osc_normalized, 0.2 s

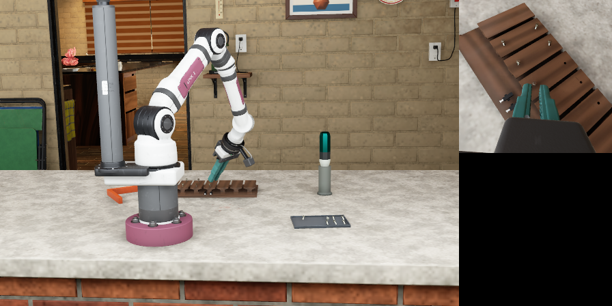R 430 -84 56, 44 44 -78, 77 -63 7, 10. Camera -1460 -347 487, 98 11 -18, 11 -99 -2

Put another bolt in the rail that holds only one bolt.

[-0.124, -0.151, 0.048, -0.062, 0.125, -0.073, 0.75]
